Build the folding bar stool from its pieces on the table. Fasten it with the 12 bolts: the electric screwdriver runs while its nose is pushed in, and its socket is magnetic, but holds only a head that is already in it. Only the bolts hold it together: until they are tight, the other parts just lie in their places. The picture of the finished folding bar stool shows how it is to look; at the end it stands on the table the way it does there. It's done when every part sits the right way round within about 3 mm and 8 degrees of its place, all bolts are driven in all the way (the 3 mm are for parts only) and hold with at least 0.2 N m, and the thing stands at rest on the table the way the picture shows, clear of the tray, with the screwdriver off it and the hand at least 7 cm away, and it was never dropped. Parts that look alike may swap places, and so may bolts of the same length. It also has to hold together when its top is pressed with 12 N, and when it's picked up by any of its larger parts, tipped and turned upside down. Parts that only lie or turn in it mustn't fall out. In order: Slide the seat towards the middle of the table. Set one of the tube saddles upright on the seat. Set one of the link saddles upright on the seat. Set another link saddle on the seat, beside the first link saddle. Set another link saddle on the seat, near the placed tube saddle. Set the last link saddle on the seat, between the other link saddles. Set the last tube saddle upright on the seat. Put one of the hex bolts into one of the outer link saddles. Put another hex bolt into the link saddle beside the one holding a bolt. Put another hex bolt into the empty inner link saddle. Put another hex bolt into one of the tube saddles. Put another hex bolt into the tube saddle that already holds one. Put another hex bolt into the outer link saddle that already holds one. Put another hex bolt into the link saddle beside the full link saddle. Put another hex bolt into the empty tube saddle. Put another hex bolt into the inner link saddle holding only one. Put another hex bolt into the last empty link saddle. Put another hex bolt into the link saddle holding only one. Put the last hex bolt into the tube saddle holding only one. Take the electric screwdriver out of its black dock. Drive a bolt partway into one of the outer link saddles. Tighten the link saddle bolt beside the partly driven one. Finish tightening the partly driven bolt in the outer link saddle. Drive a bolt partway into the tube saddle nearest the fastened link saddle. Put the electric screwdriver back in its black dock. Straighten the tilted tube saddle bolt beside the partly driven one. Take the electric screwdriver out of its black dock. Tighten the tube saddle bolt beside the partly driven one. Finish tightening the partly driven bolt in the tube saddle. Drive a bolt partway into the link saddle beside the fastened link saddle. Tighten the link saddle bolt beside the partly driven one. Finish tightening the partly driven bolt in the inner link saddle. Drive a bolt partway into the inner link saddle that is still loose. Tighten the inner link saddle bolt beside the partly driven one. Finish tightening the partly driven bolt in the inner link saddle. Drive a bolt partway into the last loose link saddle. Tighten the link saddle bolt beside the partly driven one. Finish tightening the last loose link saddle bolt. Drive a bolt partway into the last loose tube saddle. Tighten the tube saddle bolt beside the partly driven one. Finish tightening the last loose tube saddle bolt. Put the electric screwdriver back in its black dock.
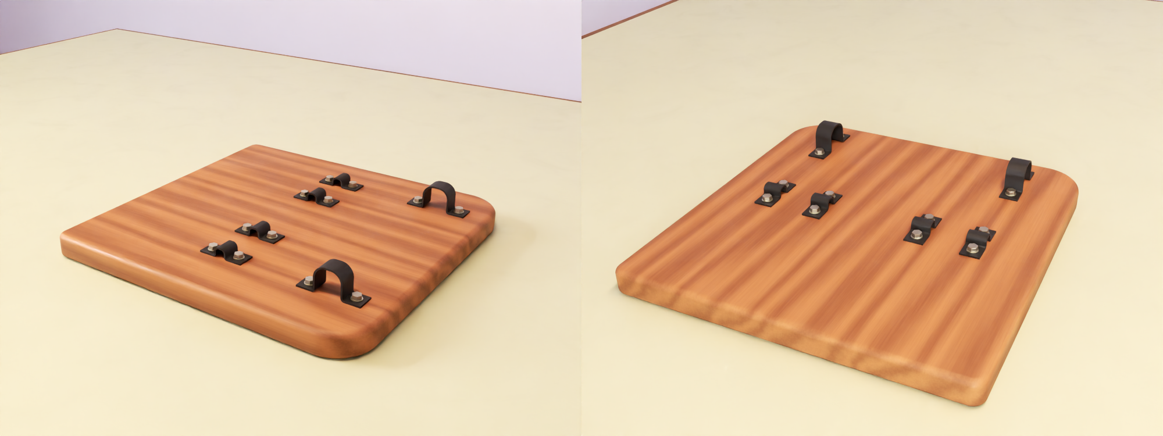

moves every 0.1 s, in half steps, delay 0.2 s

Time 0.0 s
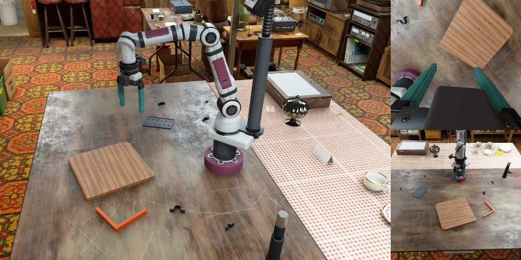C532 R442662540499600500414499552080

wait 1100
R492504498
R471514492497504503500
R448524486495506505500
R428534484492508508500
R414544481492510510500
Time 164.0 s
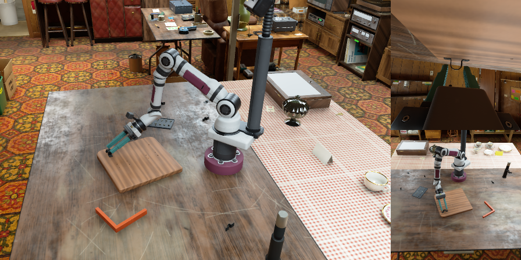C532 R408725564426549454553500415032

R496480544504510499500
R487488567507518497500
R481496586507526495521
R480502600509532496500
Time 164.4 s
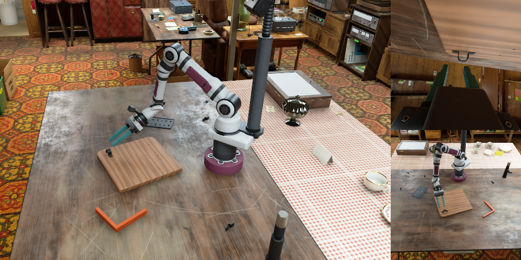C532 R409720571424551459548501413032

R482502609509534496500
R488500612510534494500
R491498615508536493500
R499498615508536493500
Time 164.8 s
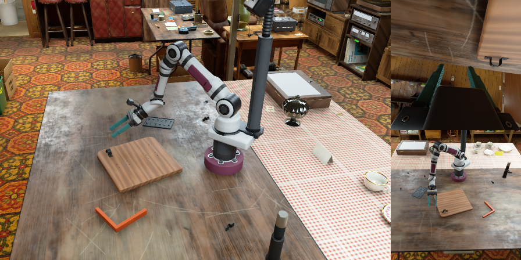C532 R405720592419555479529505404053

R508500614506536493500
R514498614506538491500
R518498613504538491500
R525498610504538493500
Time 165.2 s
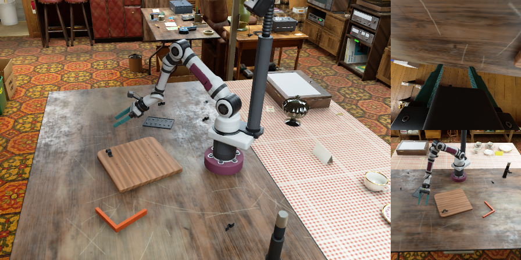C532 R406720616420559501504508400053

R531498611502538492500
R540498609500538492500
R543498604500538492500
R547498602498540491500
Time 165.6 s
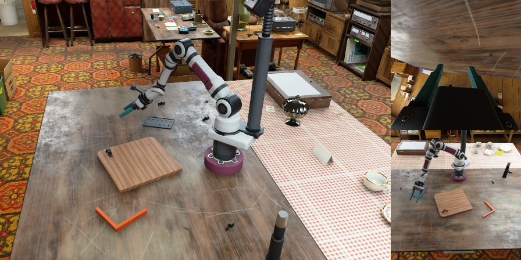C532 R411719640426564522479510403053

R553500602496540491500
R561502597495540493500
R566504592493540492500
R572506590492542492500
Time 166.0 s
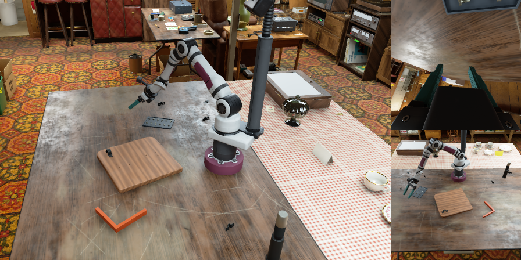C532 R422719661439569539454509412053

R577506587489542494500
R581506579487542495500
R584506574487542495500
R584510565485542495500
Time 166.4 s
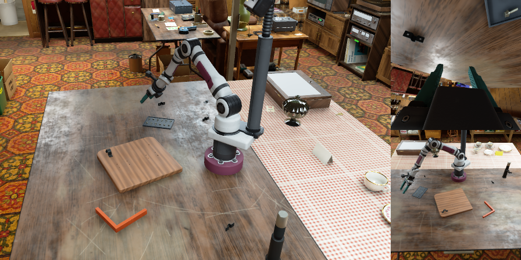C532 R438721679454574549431506428053

R577514558482538496500
R554524545486528497500
R527532528492516498500
R513528515
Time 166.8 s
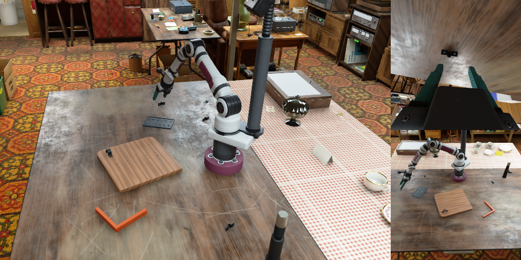C532 R454724691471581551414501449053

R505512507500502500500
hold
hold
hold
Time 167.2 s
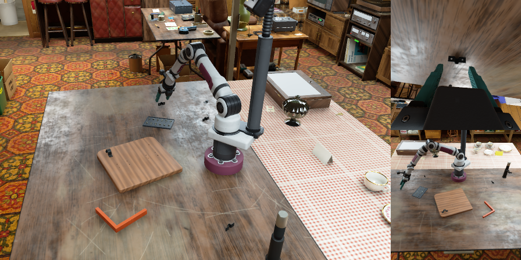C532 R456728693473582550412500453053

hold
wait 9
R500506500
R498514502
R495522503500502500500
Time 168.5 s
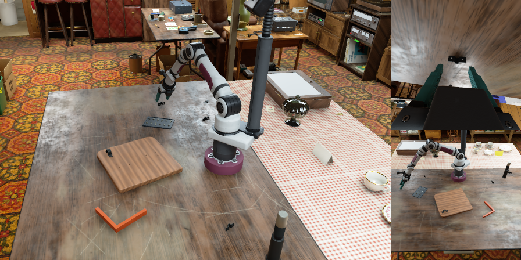C532 R456728694473582551412500453053

R495524503
R497522503
R497518503
R499512504
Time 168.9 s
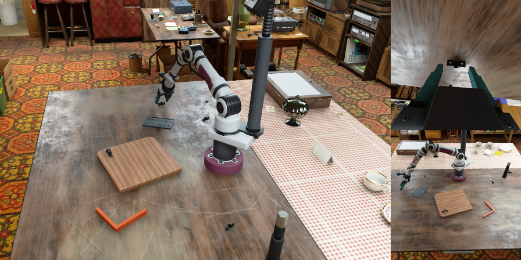C532 R456732694474582551411500454053

R500506502
hold
hold
R500500500
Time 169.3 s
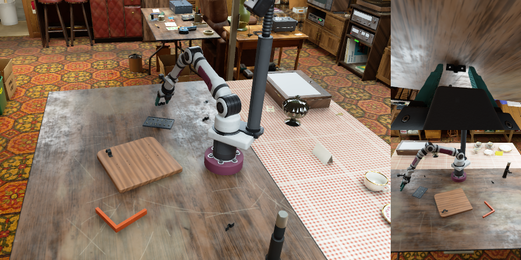C532 R455735695474582551411500454053

hold
R500500500500500500479
hold
hold
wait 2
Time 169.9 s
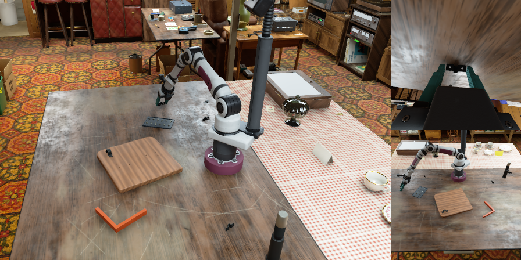C532 R455735695474582551411500454041

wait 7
R500498500
R500486500
R500476500
R500482498
hold
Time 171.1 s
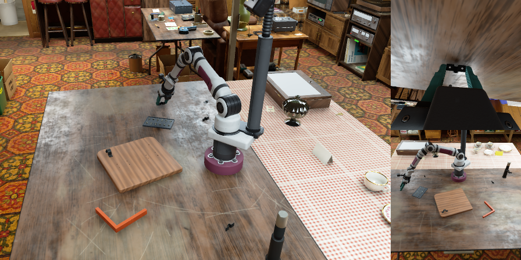C532 R455734695474582551411500454040

hold
hold
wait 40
R500492500
R498480500
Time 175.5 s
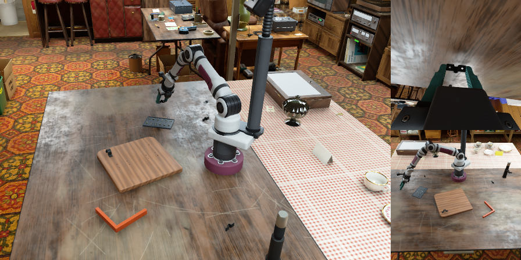C532 R455732694474582551411500454040

R491466494497504503500
R481456486494510507500
R462456469487518512500
R442464448482528518500
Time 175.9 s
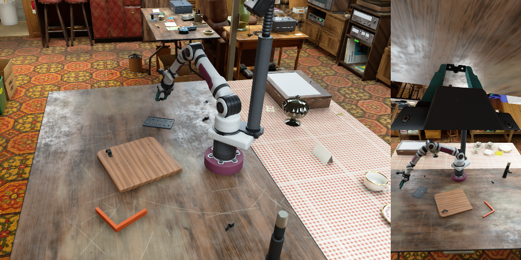C532 R454726694473582550410498456040

R431472434475536521500
R430476425473538521500
R432480419471540520500
R434484416469540518500
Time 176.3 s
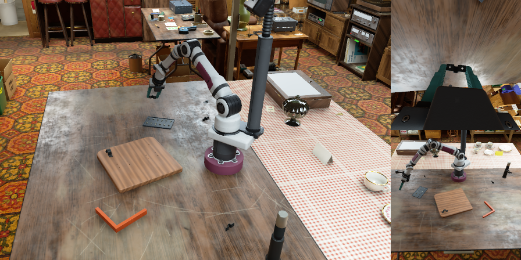C532 R442719682473586544404481478040

R438486411470540516500
R443484404470540514500
R450488401469540512500
R452494399467540509500
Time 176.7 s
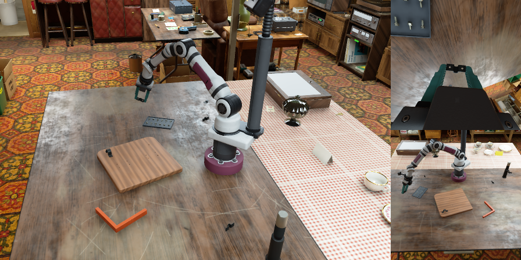C532 R429716664474590535406468512040

R457496398468540507500
R459498397471540504500
R463498396471540502500
R468500395470540497500
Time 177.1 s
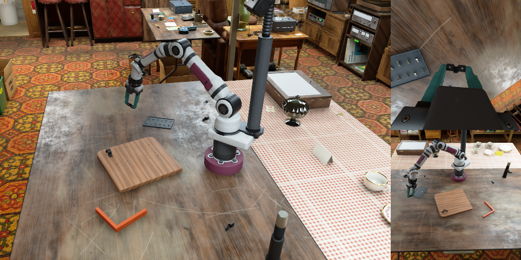C532 R420714643476595522417469545040

R476502392470540496500
R483506390473540492500
R488506389474540490500
R492506388474540486500
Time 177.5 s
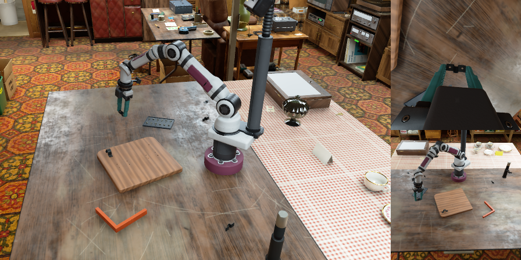C532 R414714620483598509434481573040

R500506387477540485500
R506508387477540483500
R513510386480540479500
R518512389481538475500
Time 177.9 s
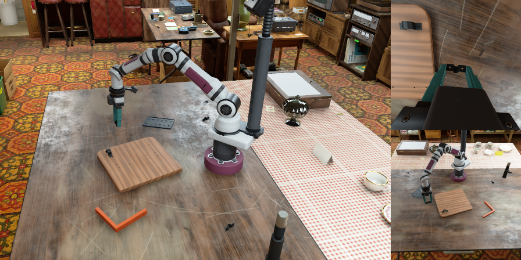C532 R413715596493600497457500590040

R524510389483538474500
R528508390486540472500
R532506390488540469500
R538506394491538467490
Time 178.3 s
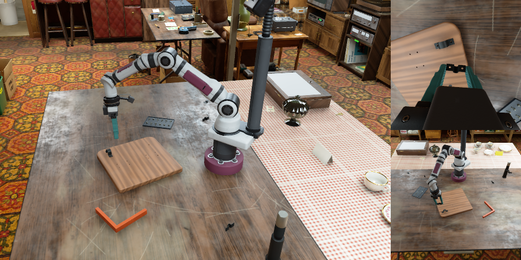C532 R417717573507599486486515598040

R542506394493538466500
R545504397496538464500
R551504399500536461500
R554504403503536460500
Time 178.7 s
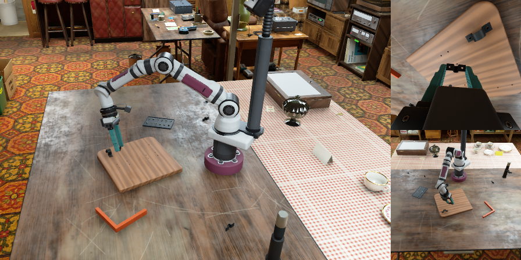C532 R425718550524594477518519596040

R554510414505532460500
R550516423506528462500
R534528448506520473500
R518538475503510486500
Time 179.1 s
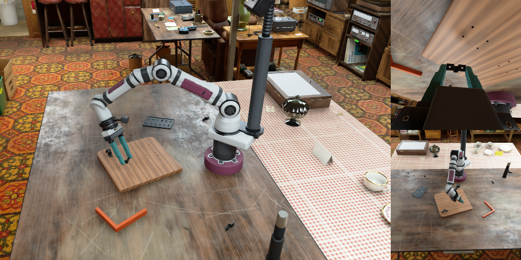C532 R436719531543586472544507589040

R506530491501504496500
R502514498
hold
hold
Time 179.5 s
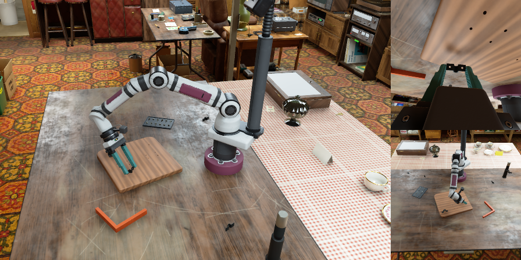C532 R439725525549582471551500586040

hold
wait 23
R500506500
R502518502
R502522502
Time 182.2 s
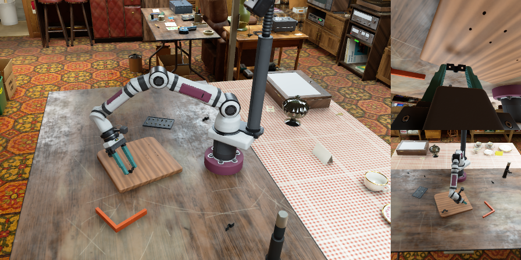C532 R439725525549582471551500586040

R502518502
R500510500
R500504500
hold
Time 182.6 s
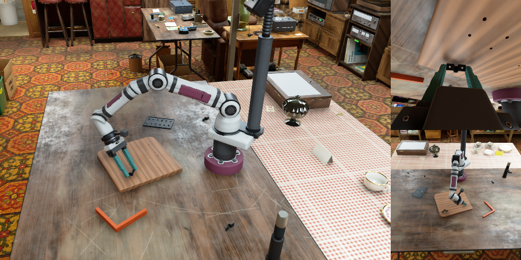C532 R440729526549582471551500586040

hold
R500500500
R500500500500502500514
R500500500500502500508
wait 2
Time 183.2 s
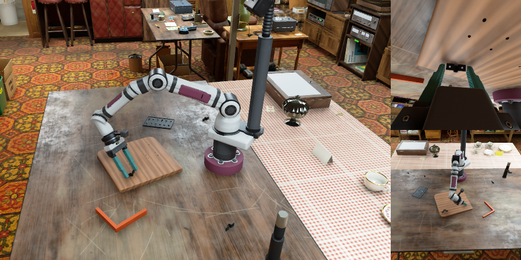C532 R440729526548582470552500586052

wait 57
R498494502
R498486502
R498476508508500500500
R500468516518500502475
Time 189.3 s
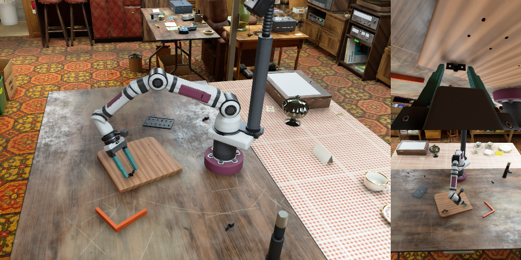C532 R439728526548582470552500585048

R506472528534500505500
R514482538549500509500
R515486544558500515500
R510486547561502520500
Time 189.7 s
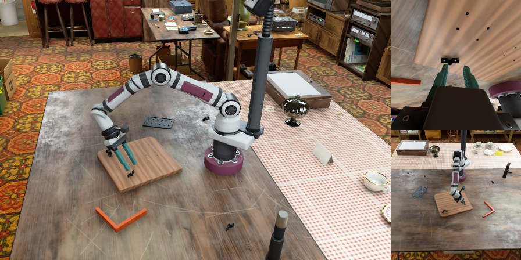C532 R440723530546588485552487584024

R502482546560502527500
R493476540556498535500
R485472530550496544500
R479470522545494549500
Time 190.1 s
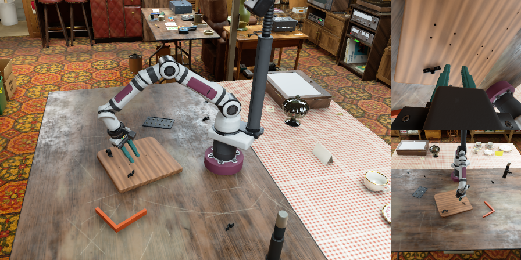C532 R441720540530593523558463572023

R476470507536490553500
R475472492525486553500
R479478475516482551500
R486486462506478548500
